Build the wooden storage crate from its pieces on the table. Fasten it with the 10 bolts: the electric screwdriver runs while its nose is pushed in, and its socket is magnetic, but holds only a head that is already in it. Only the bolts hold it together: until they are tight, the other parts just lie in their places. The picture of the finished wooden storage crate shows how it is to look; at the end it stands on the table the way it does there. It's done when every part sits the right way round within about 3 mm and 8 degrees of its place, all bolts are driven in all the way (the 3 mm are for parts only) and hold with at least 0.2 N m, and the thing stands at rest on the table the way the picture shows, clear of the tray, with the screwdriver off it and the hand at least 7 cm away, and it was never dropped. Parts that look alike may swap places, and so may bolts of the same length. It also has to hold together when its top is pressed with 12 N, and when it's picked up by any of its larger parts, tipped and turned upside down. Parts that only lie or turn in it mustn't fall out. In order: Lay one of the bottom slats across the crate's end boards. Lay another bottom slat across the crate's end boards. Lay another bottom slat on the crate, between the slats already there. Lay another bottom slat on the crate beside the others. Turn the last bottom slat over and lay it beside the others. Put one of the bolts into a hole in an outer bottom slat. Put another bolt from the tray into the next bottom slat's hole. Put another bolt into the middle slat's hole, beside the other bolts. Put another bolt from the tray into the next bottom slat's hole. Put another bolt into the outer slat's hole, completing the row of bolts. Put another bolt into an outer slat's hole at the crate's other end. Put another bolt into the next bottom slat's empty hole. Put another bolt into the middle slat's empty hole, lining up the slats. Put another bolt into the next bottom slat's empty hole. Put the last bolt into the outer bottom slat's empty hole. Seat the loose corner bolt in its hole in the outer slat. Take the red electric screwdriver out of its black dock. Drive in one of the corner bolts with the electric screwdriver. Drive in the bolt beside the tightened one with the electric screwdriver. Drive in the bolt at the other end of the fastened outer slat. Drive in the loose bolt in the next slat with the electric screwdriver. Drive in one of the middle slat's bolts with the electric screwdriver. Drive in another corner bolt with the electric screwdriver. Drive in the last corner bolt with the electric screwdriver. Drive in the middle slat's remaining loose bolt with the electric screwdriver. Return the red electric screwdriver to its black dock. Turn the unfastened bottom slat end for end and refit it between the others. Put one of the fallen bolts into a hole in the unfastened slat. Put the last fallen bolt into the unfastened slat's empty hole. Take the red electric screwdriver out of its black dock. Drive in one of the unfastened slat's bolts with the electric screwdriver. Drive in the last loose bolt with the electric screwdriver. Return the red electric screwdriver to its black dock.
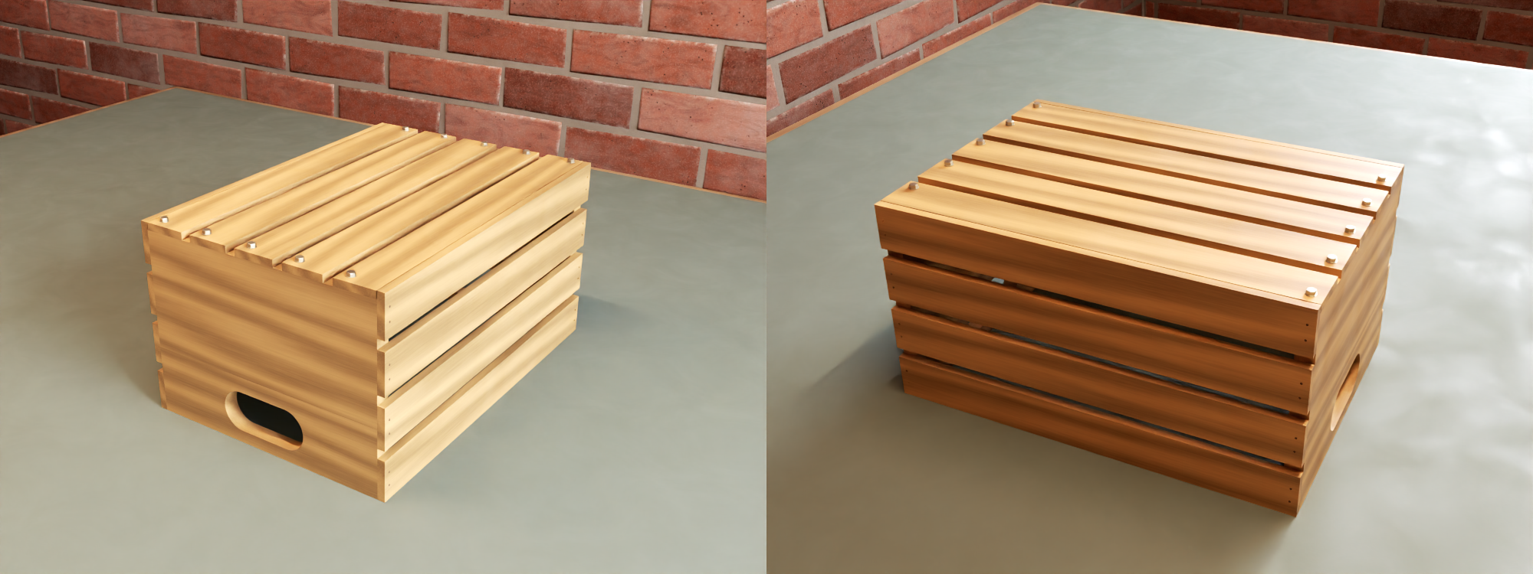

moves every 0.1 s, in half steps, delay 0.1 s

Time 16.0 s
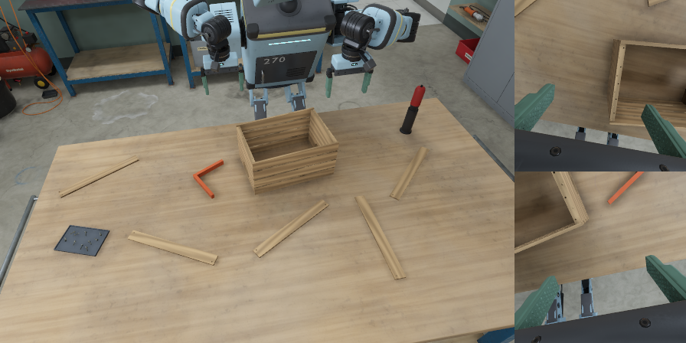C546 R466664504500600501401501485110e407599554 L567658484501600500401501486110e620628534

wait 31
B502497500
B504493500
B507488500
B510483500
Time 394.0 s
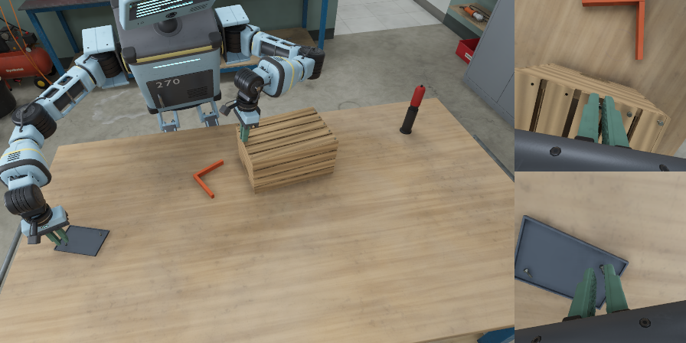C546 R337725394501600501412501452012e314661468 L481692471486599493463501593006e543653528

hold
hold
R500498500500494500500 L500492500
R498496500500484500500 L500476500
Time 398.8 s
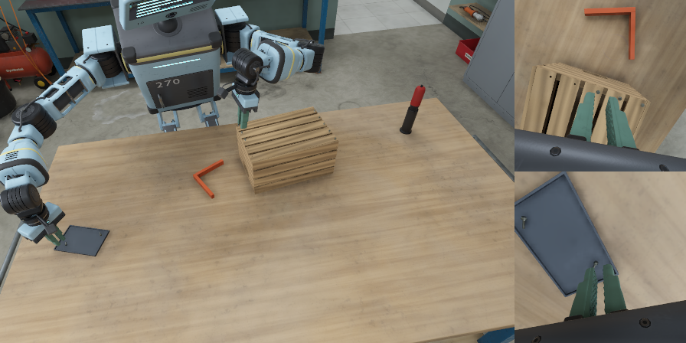C546 R335724394500600502459502409010e314661468 L481676471486599493463501593016e541646526

R498524500
R498522502498502500500
R498516502
R500508500
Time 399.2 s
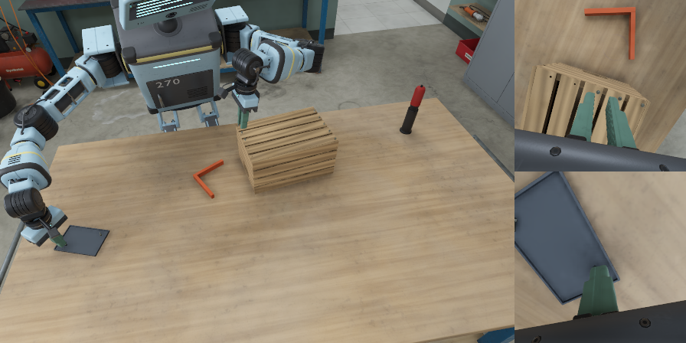C546 R335728394500600501458501409000e314663468 L481676471486599493463501593016e541646526

R502504500e504494498
R500504500
R500502498
hold
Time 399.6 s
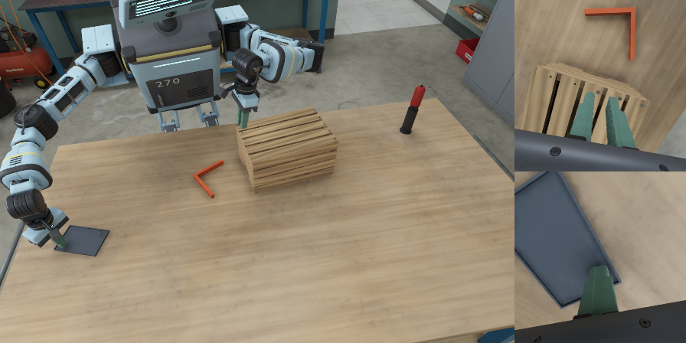C546 R335730394500600501458501409000e314663468 L481676471486599493463501593016e541646526

L500500500
hold
hold
hold
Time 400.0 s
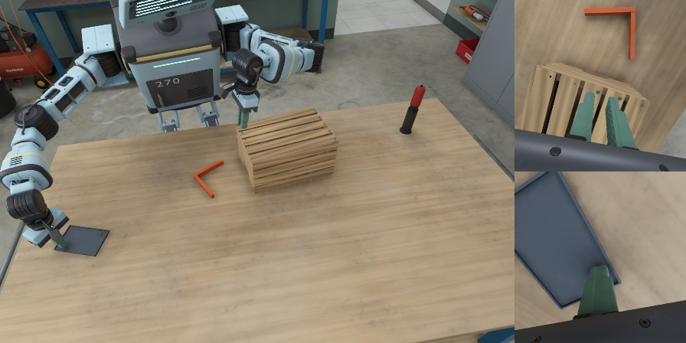C546 R335730394500600501458501409000e314663468 L481676471486599493463501593016e541646526

hold
R503502506
R509502511
R514502513
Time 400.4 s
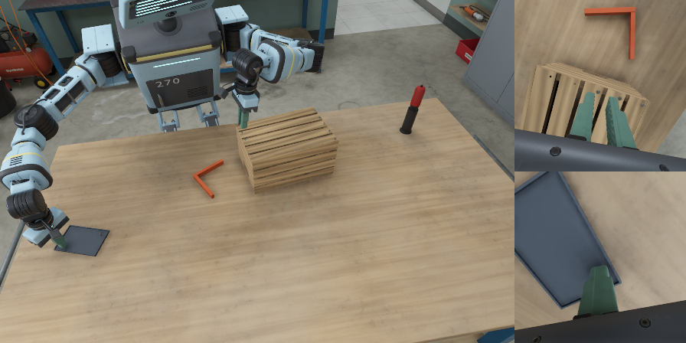C546 R335730395500600501458501409000e314663468 L481676471486599493463501593016e541646526

R514502514
R514502516
R514502516
R512502513
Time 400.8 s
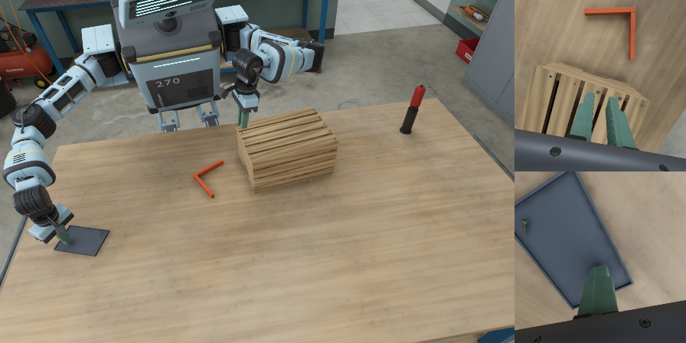C546 R338730398500600501458501409000e311663470 L481676471486599493463501593016e541646526

R509502509
hold
hold
R500494500
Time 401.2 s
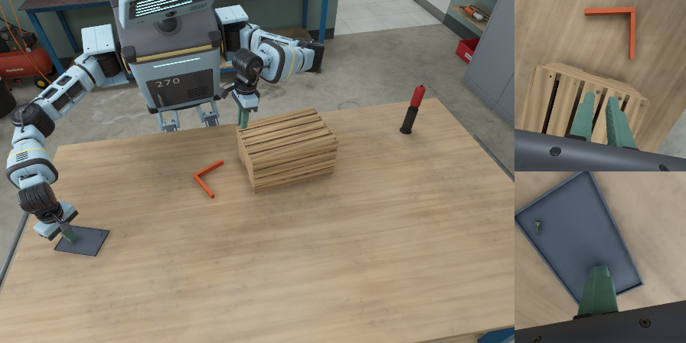C546 R340730400500600501458501409000e310663470 L481676471486599493463501593016e541646526

R500484500502500500514
R502476498500500500512
R504472498
R502480498
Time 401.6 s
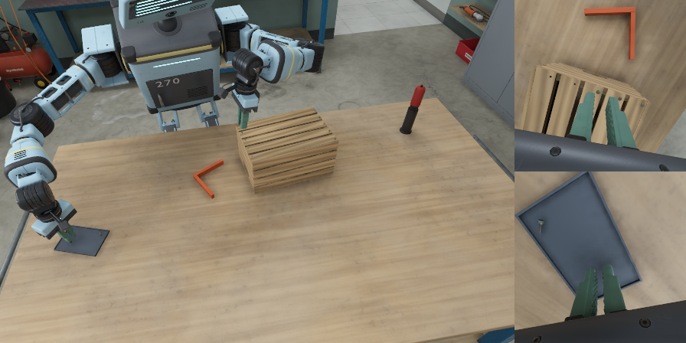C546 R340727400500600501458501409012e310662470 L481676471486599493463501593016e541646526

R500492500
hold
hold
hold
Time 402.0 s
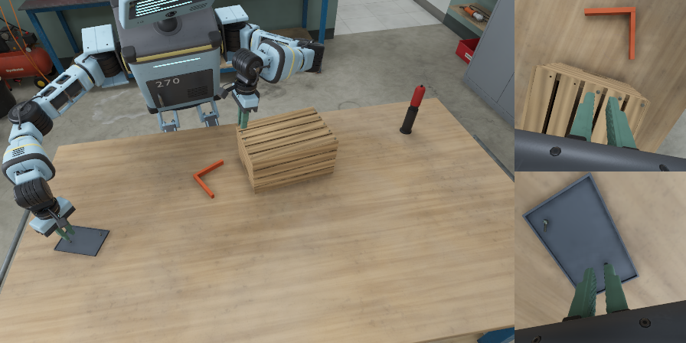C546 R340725400500600501458501409012e309661470 L481676471486599493463501593016e541646526

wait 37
R500500500500502500500
R500500500500512500500
R500500500500526500500
R500498500500538500500
R498498500500546500500
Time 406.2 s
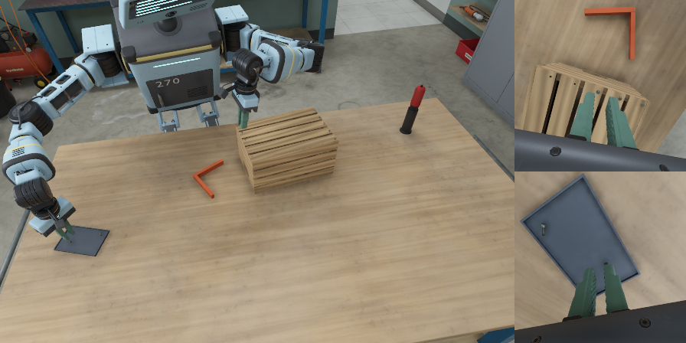C546 R340725400500600501449501414012e309661470 L481676471486599493463501593016e541646526

R496498500500550500500e498494498
R496498500500552500500
R498498500500550498500
R498498500500550498500
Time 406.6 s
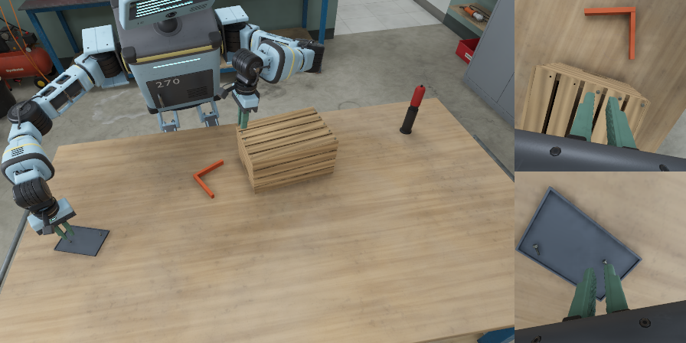C546 R339724399500600501421501439012e309661470 L481677471486599493463501593016e541646526

R496498500500550500500
R498498500500550500500
R498498500500552500500
R496498500500552500500
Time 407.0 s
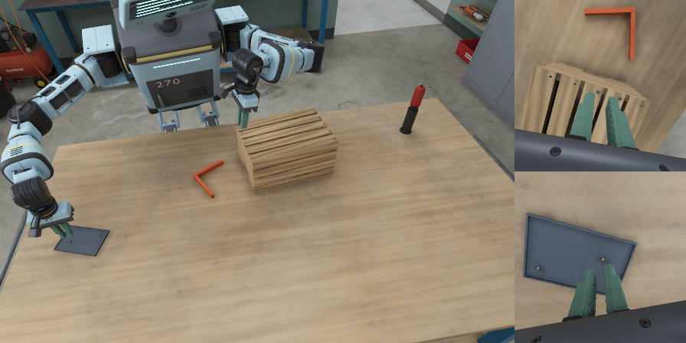C546 R339724399501600500404501473012e309661471 L481676471486599493463501593016e541646526

R496498500500550500500e500494498
R498498500500550500500
R498498500500550500500
R498500500500550500500
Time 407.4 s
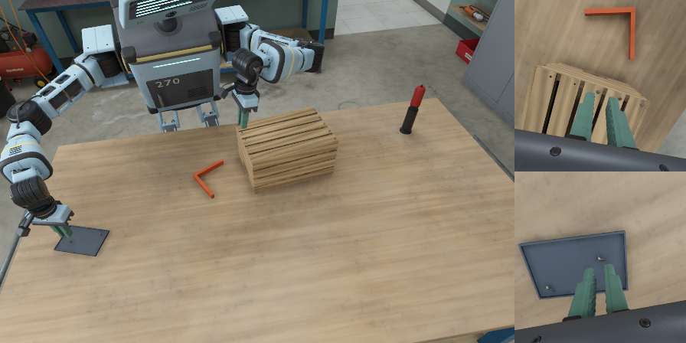C546 R338723399501600500401501512012e308660471 L481676471486599493463501593016e541646526

R498498500500550500500
R498498500500550500500
R496498500500550500500
R496498500500552500500
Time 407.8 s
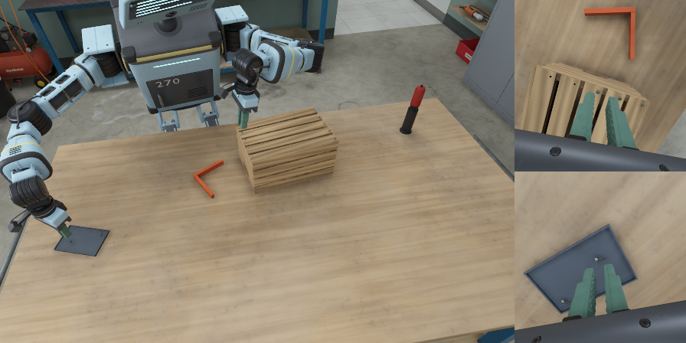C546 R337723399501600500410500544012e308661471 L481676471486599493463501593016e541646526

R498496500500552500500e498494500
R498496500500550500500
R496498500500550500500
R496500500500550500500
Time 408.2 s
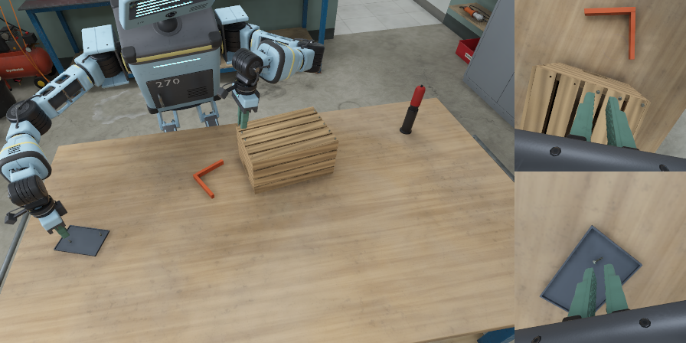C546 R336722399500600500438500578012e308660471 L481676471486599493463501593016e541646526

R498498500500550500500
R498498500500550500500
R498498500500550500500
R498498500500552500500
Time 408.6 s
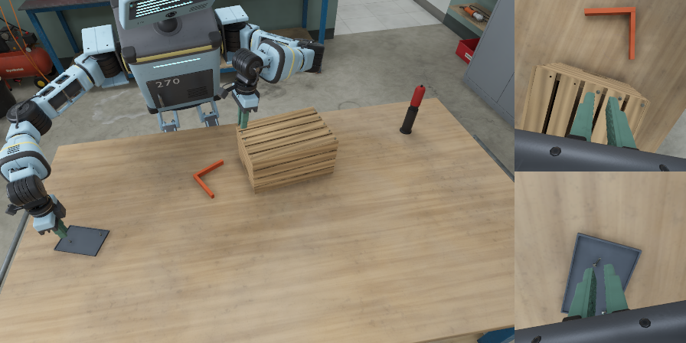C546 R335722399500600500472500596012e308661471 L481676471486599493463501593016e541646526

R498498500500552500500e496494500
R496498500500550500500 Le500494500
R496496500500550500500
R498496500500550500500
